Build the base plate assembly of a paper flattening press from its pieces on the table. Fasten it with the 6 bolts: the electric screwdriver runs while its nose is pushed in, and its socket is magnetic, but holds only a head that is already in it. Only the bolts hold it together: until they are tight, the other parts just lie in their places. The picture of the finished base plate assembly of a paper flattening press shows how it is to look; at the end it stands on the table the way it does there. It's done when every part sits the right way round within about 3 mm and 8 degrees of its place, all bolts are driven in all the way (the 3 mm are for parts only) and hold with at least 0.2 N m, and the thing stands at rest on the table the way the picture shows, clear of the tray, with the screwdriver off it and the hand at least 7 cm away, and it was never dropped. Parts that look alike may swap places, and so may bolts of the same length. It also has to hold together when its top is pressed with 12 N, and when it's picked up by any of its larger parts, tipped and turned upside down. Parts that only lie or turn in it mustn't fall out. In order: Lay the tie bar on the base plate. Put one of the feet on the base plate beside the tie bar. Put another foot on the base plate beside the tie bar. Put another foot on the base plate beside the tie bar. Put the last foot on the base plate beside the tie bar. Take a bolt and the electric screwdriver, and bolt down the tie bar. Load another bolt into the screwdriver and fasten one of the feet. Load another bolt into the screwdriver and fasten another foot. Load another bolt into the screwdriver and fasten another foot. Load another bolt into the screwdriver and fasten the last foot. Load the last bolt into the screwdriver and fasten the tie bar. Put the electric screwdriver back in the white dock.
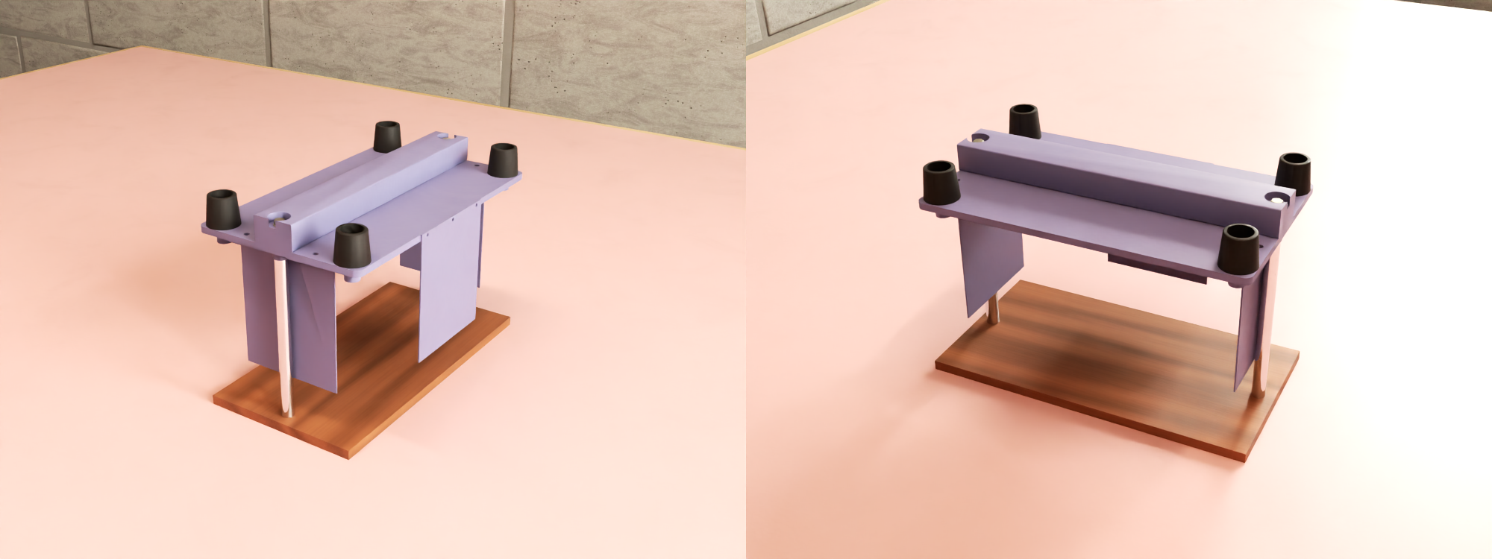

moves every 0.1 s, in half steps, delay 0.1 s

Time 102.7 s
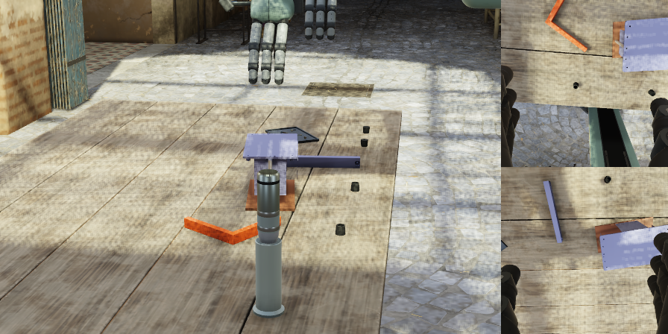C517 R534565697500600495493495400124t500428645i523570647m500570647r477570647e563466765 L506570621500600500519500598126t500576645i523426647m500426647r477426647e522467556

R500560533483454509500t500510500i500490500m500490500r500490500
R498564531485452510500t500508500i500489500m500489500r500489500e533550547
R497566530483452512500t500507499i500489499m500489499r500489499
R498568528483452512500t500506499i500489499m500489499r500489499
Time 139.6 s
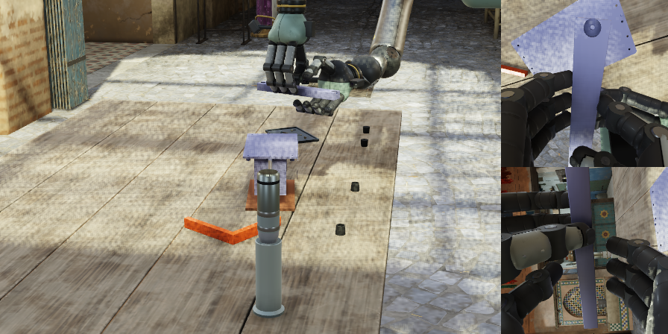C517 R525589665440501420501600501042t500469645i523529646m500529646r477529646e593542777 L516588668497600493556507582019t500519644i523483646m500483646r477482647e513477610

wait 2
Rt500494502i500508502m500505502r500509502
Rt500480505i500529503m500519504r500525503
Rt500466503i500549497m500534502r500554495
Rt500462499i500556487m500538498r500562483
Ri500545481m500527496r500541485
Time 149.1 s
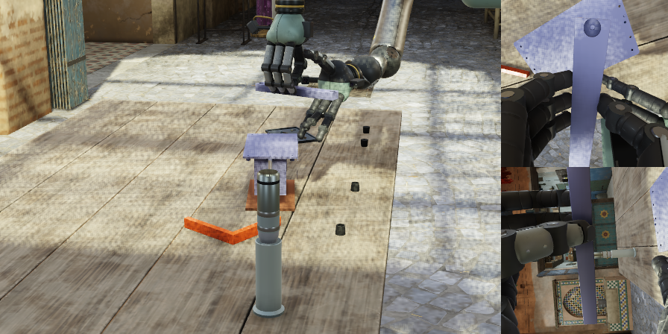C517 R525589665440501420501600501126t500425645i523601630m500573647r477600631e593542777 L513588667498600493558507581019t500519644i523483646m500483646r477483646e513476609

R508504512498500490500 L435484505501526499500
R517506532498502479500t500504500m500496500r500502498 L430482511500534497500t500469484
R526510557496502463500t500507500m500493500 L430486517501540496500
R535516577494504451500t500510500m500490500 L440496518501544496500
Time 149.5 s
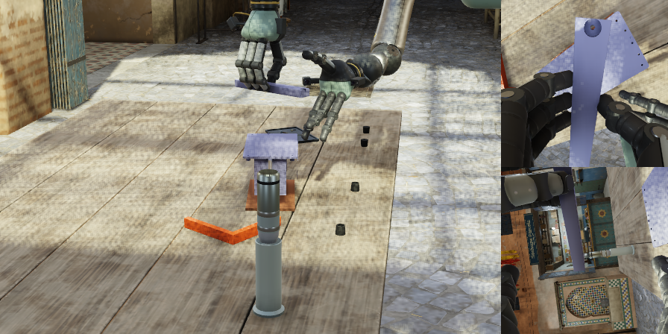C517 R527591670440507420513599499126t500427645i523601630m500571647r477600631e598536782 L498586669498600494574505567019t500520644i523483646m500483646r477483646e514474612

R537520589495508444500t500510500m500490500 L455508513501548499500
R536524591495510441500t500509500m500490500 L480524506501552499500
R534524586494514439500t500508500m500490500e552432529 L506538497503554497500
R536526585494516439500t500506500m500489500 L531548493503550497500
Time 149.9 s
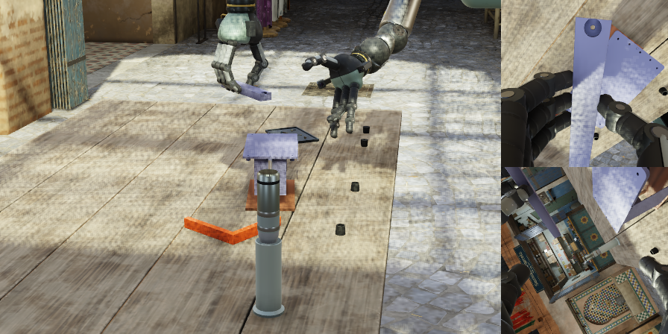C517 R535596690442528423552585492102t500438646i523601630m500558647r477600632e611521790 L490590672499600495593503536019t500519644i523483646m500483646r477483646e515476616

R540530592495520438500t500506500m500489500 L551552490501546499500
R543532595496524439500t500507499m500489500 L561548491501538499500
R542528593498528441500t500507499m500489500 L561546491500530497500
R534524589498530443500t500508499m500488500 L548542493500522500500
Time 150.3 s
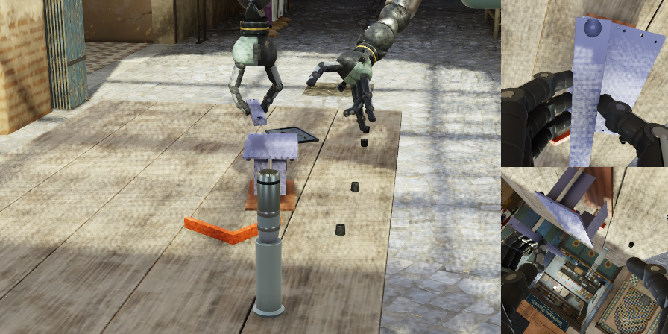C517 R544604710448551431582553477082t500446645i523601630m500545647r477600632e625510792 L501602670500600497600501504019t500520644i523483646m500483646r477483646e515480617

R529522587501530446500t500508500m500488500 L532536495500512500500
R529524584501532449500t500509500m500488500 L515528495500506500500
R527524585501536449500t500509500m500489500 L507518498
R530526588502540450500t500509500m500495500 L504506498
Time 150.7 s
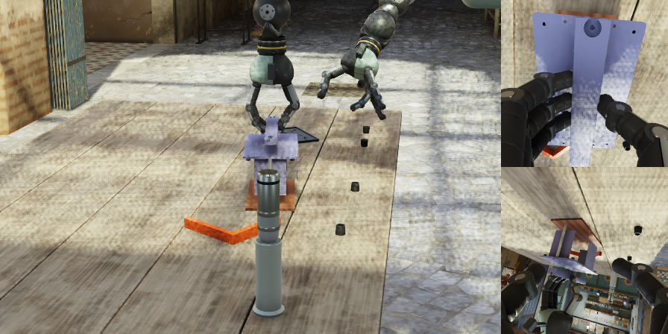C517 R551609730457570442588518456059t500454645i523601630m500531647r477600632e632504792 L506610670500600497600500495019t500520644i523483646m500483646r477483646e514484619

R534528589505542453500t500509500m500495500 L503498497
R536526588508542456500t500510500
R536522588508544456500t500512500
R534520589510546460500t500503499i500501499m500494498
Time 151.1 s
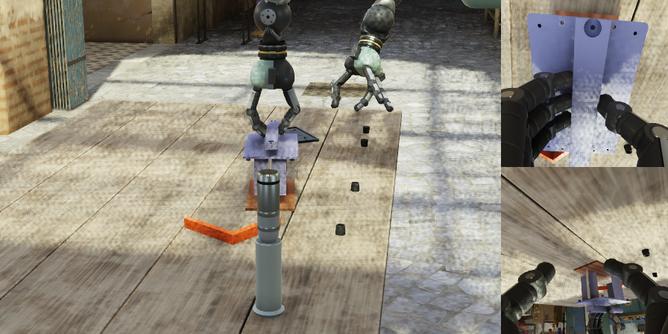C517 R558616750468585457571491430043t500464645i523601630m500525647r477600632e635501792 L507611670499600497600500495019t500520644i523483646m500483646r477483646e514485619

R532518589511548461500t500513496i500499501m500478492r500501499
R532520592513550463500t500524492i500496503m500464483r500498502
R532524598516554465500t500525491i500493506m500468483r500495504
R533528596519556468500t500497503i500503497m500519507r500504496
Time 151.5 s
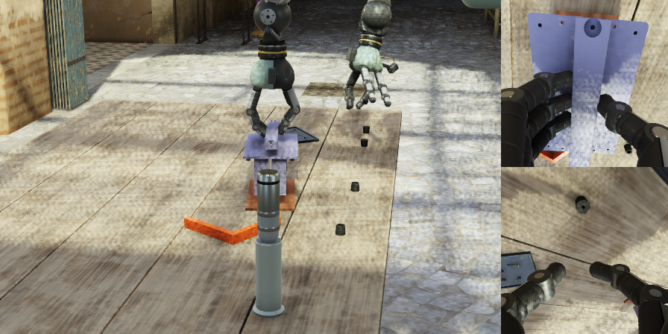C517 R565621771481595474536482408000t500482641i523598633m500499636r477598633e635501792 L506611670500600497600500495019t500520644i523483646m500483646r477483646e514485619

R535528592520554470500t500489505r500505496
R534528584520550475500i500504496m500526510r500506495
R528528570519544479500i500504496
R520530552516536485500i500503498r500501499
